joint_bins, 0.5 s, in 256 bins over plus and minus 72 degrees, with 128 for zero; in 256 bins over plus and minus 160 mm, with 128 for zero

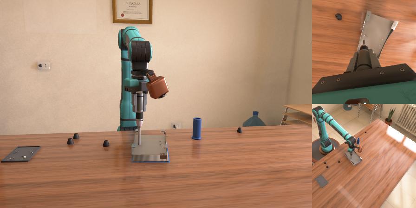R joints 26 -1 103 0 78 -19, 582 -255 186, 0 -1 -100, 12 99 -1, 30. Base. Camera 1427 -801 418, -78 58 -21, 59 80 2

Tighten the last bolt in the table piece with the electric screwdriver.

124 127 124 128 133 132 0 128 128 128
